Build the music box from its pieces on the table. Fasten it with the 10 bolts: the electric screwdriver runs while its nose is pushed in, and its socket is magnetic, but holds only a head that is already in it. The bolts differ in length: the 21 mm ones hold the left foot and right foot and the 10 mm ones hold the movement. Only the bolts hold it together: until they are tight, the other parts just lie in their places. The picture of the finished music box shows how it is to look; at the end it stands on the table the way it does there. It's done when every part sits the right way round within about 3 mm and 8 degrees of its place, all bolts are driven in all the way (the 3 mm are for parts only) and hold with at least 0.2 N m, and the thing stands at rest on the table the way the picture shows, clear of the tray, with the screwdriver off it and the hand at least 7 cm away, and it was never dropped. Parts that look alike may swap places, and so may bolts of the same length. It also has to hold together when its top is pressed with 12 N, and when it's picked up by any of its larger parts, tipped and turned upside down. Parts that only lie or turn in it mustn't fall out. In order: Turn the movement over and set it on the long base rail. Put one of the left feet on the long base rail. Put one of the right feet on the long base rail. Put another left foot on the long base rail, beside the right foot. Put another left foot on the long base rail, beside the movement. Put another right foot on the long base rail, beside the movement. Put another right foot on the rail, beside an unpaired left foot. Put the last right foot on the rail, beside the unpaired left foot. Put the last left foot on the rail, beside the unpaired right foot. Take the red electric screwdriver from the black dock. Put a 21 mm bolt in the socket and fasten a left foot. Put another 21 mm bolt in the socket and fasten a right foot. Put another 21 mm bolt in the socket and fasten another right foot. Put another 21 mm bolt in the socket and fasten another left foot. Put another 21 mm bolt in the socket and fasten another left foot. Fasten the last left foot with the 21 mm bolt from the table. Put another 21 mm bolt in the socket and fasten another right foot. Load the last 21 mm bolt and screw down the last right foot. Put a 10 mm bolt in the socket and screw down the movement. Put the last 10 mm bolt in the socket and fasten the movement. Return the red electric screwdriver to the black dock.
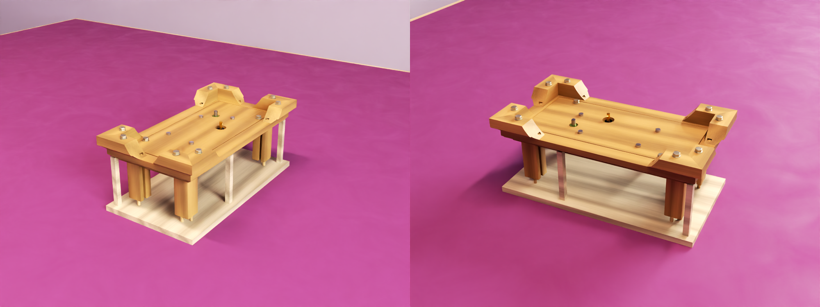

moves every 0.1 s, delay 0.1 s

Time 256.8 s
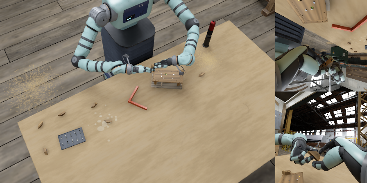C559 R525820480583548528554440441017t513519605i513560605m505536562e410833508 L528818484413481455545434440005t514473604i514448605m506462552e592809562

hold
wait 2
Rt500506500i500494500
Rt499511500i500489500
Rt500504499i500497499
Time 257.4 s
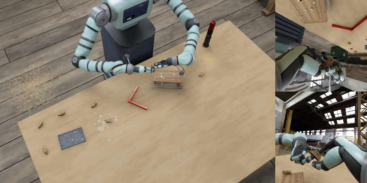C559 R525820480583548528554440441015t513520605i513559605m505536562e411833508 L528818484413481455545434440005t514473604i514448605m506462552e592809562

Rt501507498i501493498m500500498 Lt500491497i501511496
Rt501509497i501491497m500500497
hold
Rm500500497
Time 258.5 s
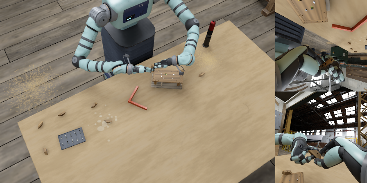C559 R525820480583548528554440441005t513528604i513553605m505537554e411833508 L528818484413481455545434440005t514473604i513449605m506462552e592809562

hold
hold
hold
hold
hold
Lt499490497
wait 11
Lt499491498
hold
Ri502490497
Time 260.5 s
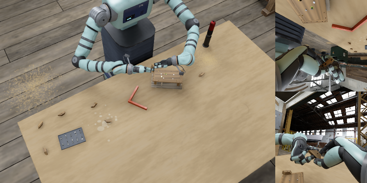C559 R525820480583548528554440441005t513528604i513553605m505538553e411833508 L528818484413481455545434440005t514473604i513449605m506462552e592809562

hold
hold
hold
hold
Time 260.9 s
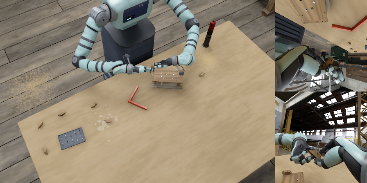C559 R525820480583548528554440441005t513528604i513553605m505538553e411833507 L528818484413481455545434440005t513473605i513449605m506462552e592809562

hold
hold
hold
hold
hold
hold
hold
Lt500491497
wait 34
Ri501491497
hold
hold
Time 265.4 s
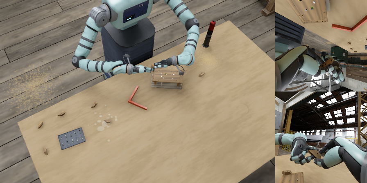C559 R525820480583548528554440441005t513528604i513553605m505538553e411833508 L528818484413481455545434440005t513473604i513449605m506462552e592809562

hold
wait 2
Lt500496499i501506498
Lt500499500i500501500
Lt500501500i500499500
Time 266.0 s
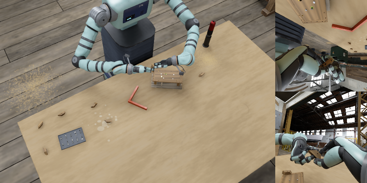C559 R525820480583548528554440441005t513528604i513553605m505538553e411833507 L528818484413481455545434440005t514473604i513448605m506462552e592809562

Lt500502500i500499500
Lt500502500i500498500
Lt500503500i500498500
Lt500505500i500495500m500501504
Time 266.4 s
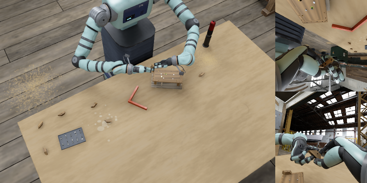C559 R525820480583548528554440441005t513528604i513553605m505538553e411833508 L528818484413481455545434440009t514475605i513446605m506462552e592809562

Lm500501505
Lt499503500m500500506
Lm500500505
L504500504m500500505
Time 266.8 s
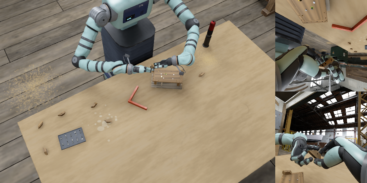C559 R525820480583548528554440441005t513527604i513553605m505538553e411833508 L528818484413481455545434440015t513480605i513441605m506463558e592809562

L510501507
R497496500499499501500 L516501510500500499500t500501500
R491492498498499503500 L519501512499501496500
R488492500496498507500 L520502511498502492500i500499500
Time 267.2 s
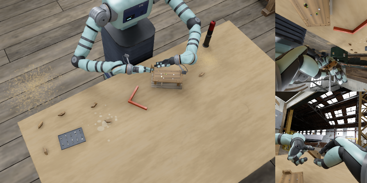C559 R524819479582549528555440442005t513527604i513552605m505538553e410833507 L533819486413483455544433441016t513480605i513441605m506463562e595809564

R490495505493495511500 L520502508497503487500
R495500509492494514500 L519502506497504484500t500501500
R500505512491494515500 L518502504498504483500
R503508515491494516500t501509498i501491498 L518502503497504483500
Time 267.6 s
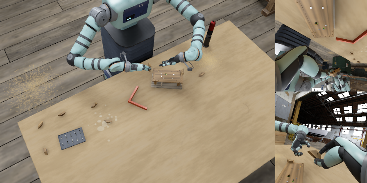C559 R520820482570566527569446452005t513527604i513552605m505538553e406823503 L542821489409499459527423442017t513481605i513440605m506463562e600803566

R505509516491494516500 L518501503497504483500
R507511518491494516500t501509497 L517501503497503483500t500501500i500499500
R509513520491493515500 L517502502497503483500
R511514520491493515500 L518502502497504483500
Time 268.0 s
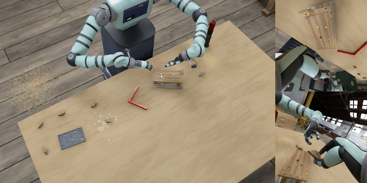C559 R522826488550584523584459466005t513528604i513553605m505537553e408815497 L550823490409520464503417445018t513482605i513439605m506463562e602793566

R510516520491494516500 L518502502497504483500
R510517519491494516500 L518502501497503483500
R511519519491494515500t501508498 L519502501497503483500
R511521518491494515500 L518503502498503485500
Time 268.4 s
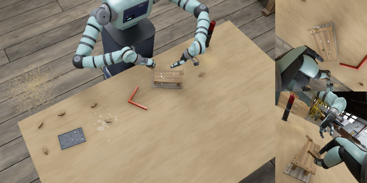C559 R526834496527595514595476479005t513528604i513553605m505537553e418813491 L558826490415541467479416449018t512482605i513439605m506463562e602786566

R509521517491493515500 L516503502498503488500
R507520513491494514500 L511501502499502492500
R506519509493495512500 L505500502500500496500
R504517506495497509500
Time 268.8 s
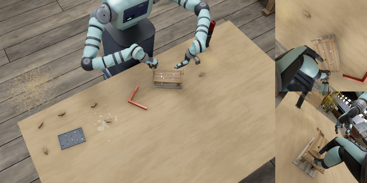C559 R529844501505600503599496489005t513528604i513552605m505537553e431813487 L564828490421553469465420452018t512482605i513439605m506463562e603781566

R501515503
R500510502
R500504502
hold
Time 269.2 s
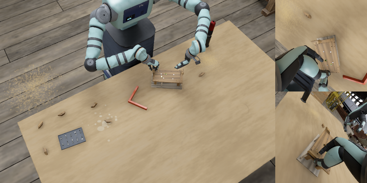C559 R530851502499600500600501491005t513528604i513552605m505537553e436815487 L565828490422554469464420452018t512482605i513439605m506463562e603781566

hold
hold
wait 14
R499499501501499500500
R498500500503499501500
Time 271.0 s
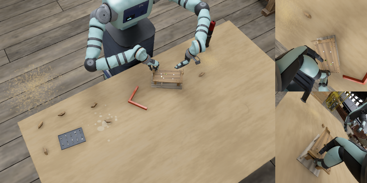C559 R530851502499600500600501491005t513528604i513552605m505537553e436815487 L565828490421554469464420452018t512482605i513439605m506463562e603781566

R498501500504499502500
R499501501
R499501501
R500501501
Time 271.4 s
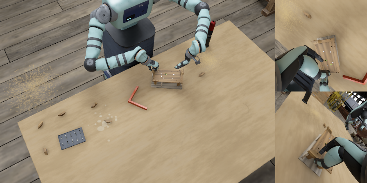C559 R529852502497600504600503493005t513528604i513552605m505537553e435815487 L565828490421554469464420452018t512482605i513439605m506463562e603781566

R500501501
R500501501
hold
R500500501
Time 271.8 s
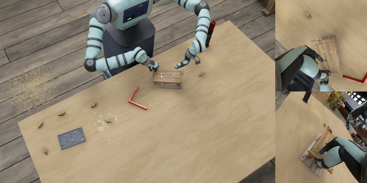C559 R529853502497600504600503493005t513528604i513553605m505537553e435815487 L565828490422554469464420452018t512482605i513439605m506463562e603781566

R500501501
hold
R499500501t500508497i501491497
R499500501
R499501501t500507498
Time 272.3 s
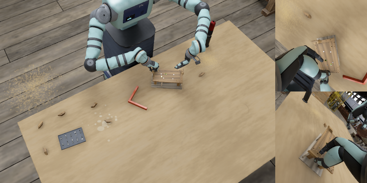C559 R529853502497600504600503493000t513530603i513549604m505537553e435816487 L565828490421554469464420452018t512482605i513439605m506463562e603781566

R499501501
R500499501t501507498
hold
hold
R499499501
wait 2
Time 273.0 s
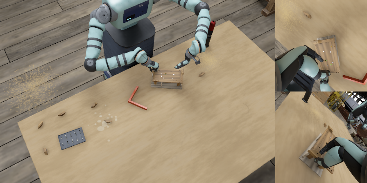C559 R529854502497600504600503493000t513531603i513549604m505537553e435816487 L565828490421553469464420452018t512482605i513439605m506463562e603781566

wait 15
Rt500504499i500496499
Rt500501500i500499500
Rt500499500i500501500
Rt500498500i500502500
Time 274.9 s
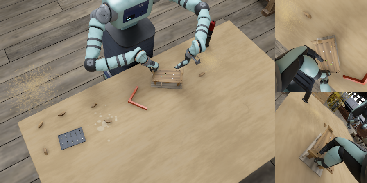C559 R529853502497600504600503493001t513530604i513549604m505537553e435816487 L565828490422554469464420452018t512482605i513439605m506463562e603781566

Rt500498500i500503500
Rt500497500i500503500
Rt500494501i500507501m500499503
Rt500494500i499509501m500500505
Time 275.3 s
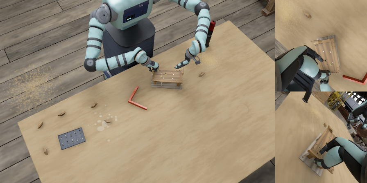C559 R529854502497600504600503493005t513527604i513551604m505537553e435816487 L565828490421554469464420452018t512482605i513439605m506463562e603781566

Rt500495500i499509501m500500505
Rt500497500i499508501m500500505
R500496501i500507501m500500504
R500491501t500498501i500506501m500500503
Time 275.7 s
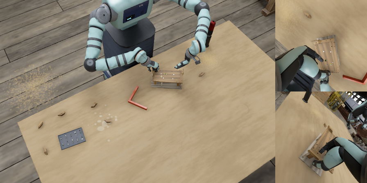C559 R529853502497600504600503493015t513521604i513560605m505537560e435816487 L564828490422554469464420452018t512482605i513439605m506463562e603781566

R500487501i500499500m500500502
R500486501i500496500
R500489501i500495500
hold
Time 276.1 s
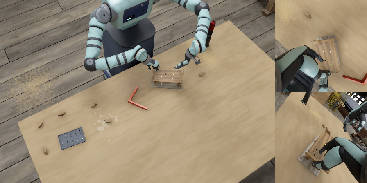C559 R529849502497600504600503493017t513520605i513561606m505537562e436813486 L565828490421554469464420452018t512482605i513439605m506463562e603781566

hold
R499498501
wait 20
R498499500
R490498495499501501500
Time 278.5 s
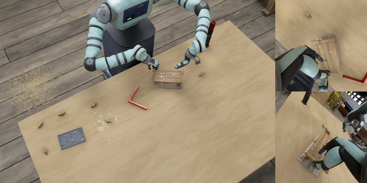C559 R529848502497600504600503493016t513520605i513559606m505537562e435812486 L565828490421554469464420452018t512482605i513439605m506463562e603781566

R479498490498502501500
R468498483496503501500
R461498478495504501500i500501500
R457497476495505502500
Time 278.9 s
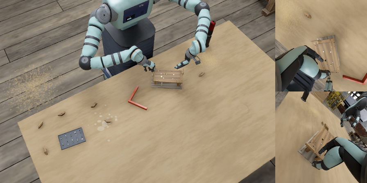C559 R520848497496600501599504490016t513520605i513559606m505537562e426809487 L565828490421553469464420452018t512482605i513439605m506463562e603781566

R455496475494505502500t500499500
R455496475494505502500
R455496476494505503500
R455496477493505503500
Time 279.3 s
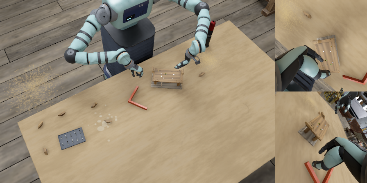C559 R501847486494600493598505482017t513519605i513560606m505537562e407799493 L564828490421554469464420452018t512482605i513439605m506463562e603781566

R454496477493505502500
R455497477493506502500
R456499477493506503500t500499500i500501500
R456499477492506503500
